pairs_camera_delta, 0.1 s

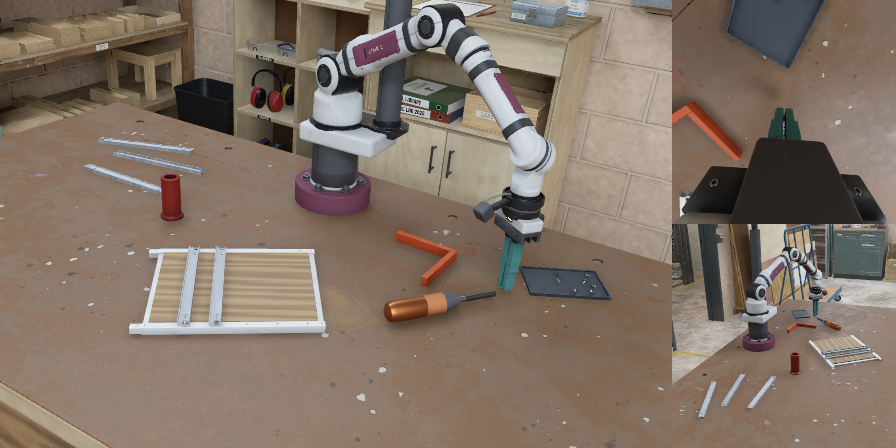R 301 102 1261, -7 89 46, 37 45 -81, 2. Camera 690, 6 -89 -46

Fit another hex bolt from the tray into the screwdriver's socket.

position x=-2 y=+6 z=+2 rotation rx=-0.1 ry=+0.0 rz=+0.0 grip=-2
